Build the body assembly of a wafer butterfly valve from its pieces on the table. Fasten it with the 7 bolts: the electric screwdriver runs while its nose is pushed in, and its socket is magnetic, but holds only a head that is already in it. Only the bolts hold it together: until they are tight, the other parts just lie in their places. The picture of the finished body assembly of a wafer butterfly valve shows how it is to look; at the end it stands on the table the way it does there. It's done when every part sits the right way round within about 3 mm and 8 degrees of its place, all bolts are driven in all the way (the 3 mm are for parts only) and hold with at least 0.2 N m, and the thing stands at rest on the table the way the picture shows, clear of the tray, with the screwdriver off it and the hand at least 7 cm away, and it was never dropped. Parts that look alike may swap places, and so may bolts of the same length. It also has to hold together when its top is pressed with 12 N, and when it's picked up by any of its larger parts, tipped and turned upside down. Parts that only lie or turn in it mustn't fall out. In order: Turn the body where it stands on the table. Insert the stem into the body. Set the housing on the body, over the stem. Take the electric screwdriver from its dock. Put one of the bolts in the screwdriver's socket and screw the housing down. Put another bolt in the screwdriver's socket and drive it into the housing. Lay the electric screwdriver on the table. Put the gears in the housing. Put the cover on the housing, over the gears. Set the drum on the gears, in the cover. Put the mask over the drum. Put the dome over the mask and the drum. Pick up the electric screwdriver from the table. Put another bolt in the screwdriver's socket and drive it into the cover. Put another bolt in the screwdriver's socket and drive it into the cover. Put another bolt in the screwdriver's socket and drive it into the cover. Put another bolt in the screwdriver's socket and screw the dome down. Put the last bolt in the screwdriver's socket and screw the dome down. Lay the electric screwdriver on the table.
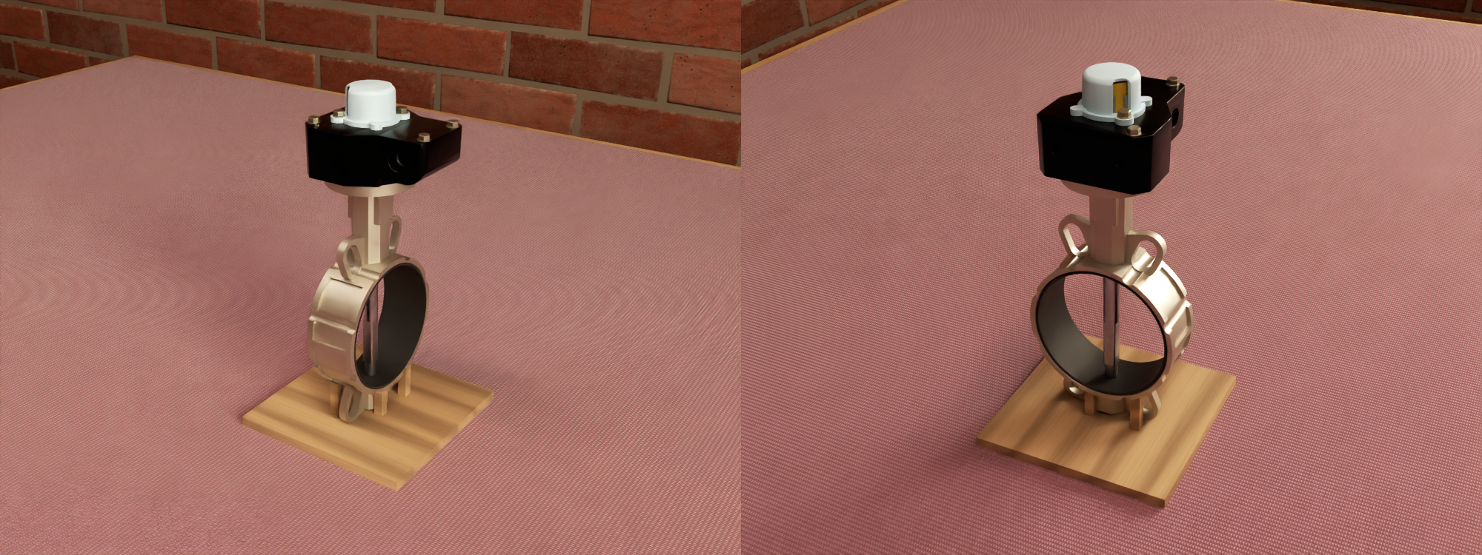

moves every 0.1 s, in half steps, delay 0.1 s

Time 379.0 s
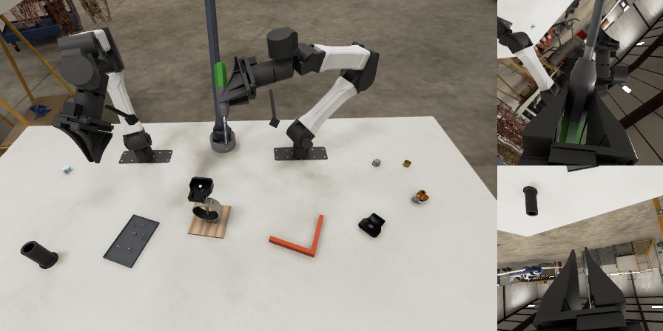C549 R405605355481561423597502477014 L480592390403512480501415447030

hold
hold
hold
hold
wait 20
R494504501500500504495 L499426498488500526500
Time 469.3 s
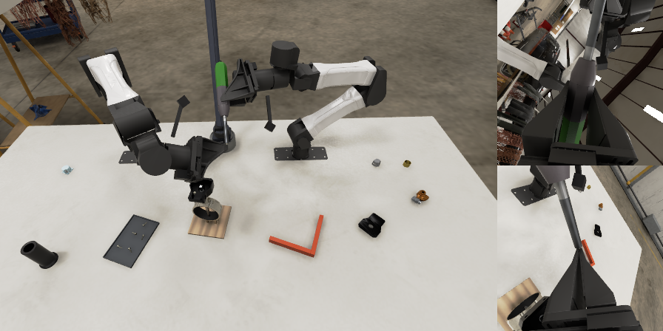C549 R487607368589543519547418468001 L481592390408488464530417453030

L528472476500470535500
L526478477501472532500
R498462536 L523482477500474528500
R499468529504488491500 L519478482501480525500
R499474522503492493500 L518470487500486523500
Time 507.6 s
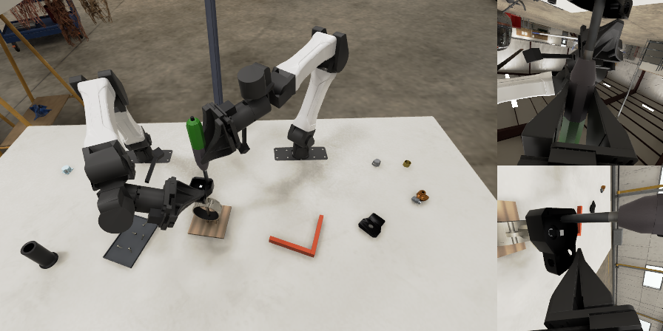C549 R471627345589544507542412520000 L468607353418518446554497416030

hold
L547688544
hold
hold
L550688545
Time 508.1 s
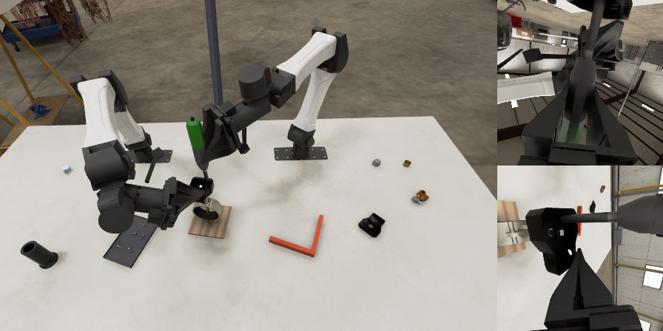C549 R471627345589544507542412520000 L468607353418518446554497416030

hold
hold
L547688544
hold
hold
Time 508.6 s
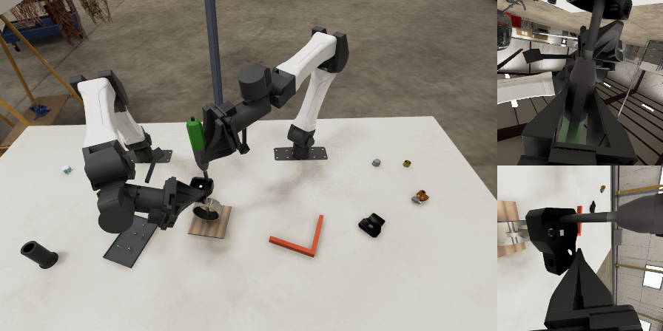C549 R471627345589544507542412520000 L468607353418518446554497416030

L547690544
hold
hold
hold
hold
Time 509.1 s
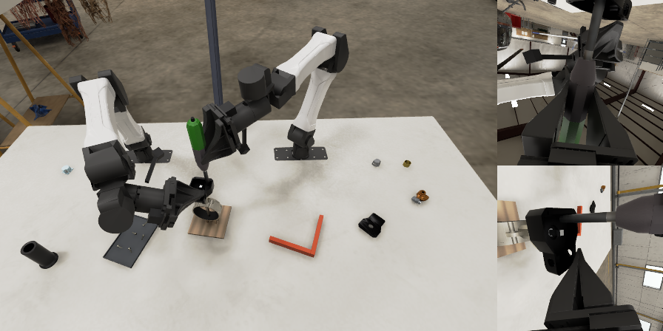C549 R471627345589544507542412520000 L468607353418518446554497416030

hold
hold
hold
L548690546
hold
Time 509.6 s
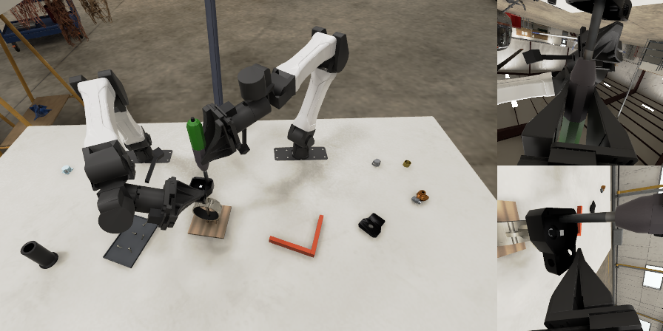C549 R471627345589544507542412520000 L468607353418518446554497416030

hold
hold
hold
hold
hold
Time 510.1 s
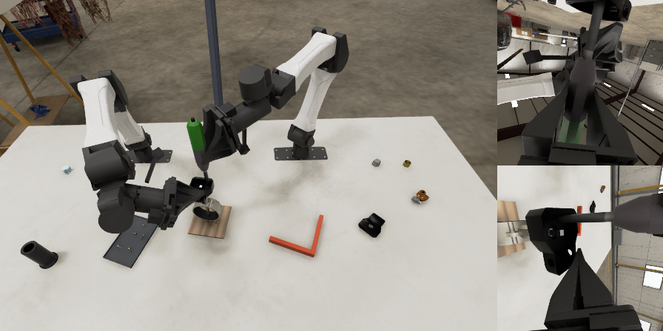C549 R471627345589544507542412520000 L468607353418518446554497416030

hold
L547688544554498447500
L546692545
L546698545557500447500
L546704545
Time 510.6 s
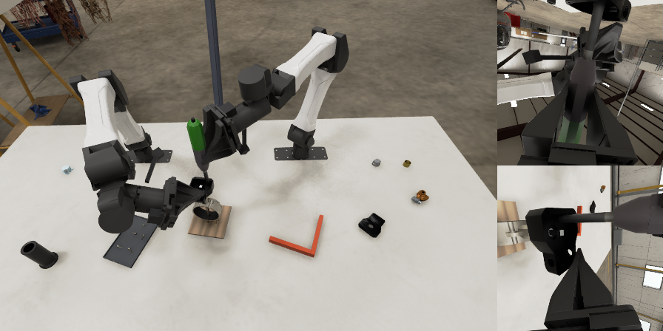C549 R471627345589544507542412520000 L468608353418518446555497416030

hold
L545706548
hold
L545706548556500446500
hold
L544706546
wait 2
L541688541554500449500
L533658532545500454500
L525626522537500461500
L515596514530500468500
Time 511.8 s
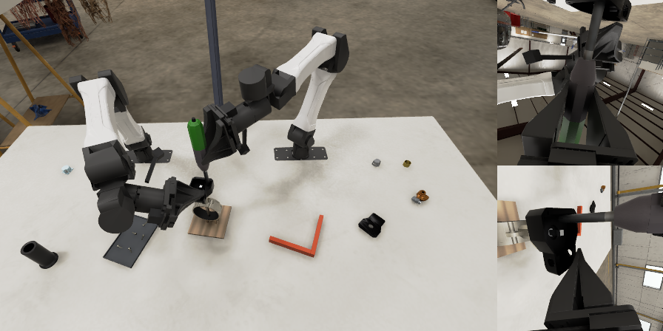C549 R471627345589544507542412520000 L469607353418517445555497417030

L509566507522500475500
L505544504515500482500
L502518499507502489500
L498492497498502497500
L494468494492502502500
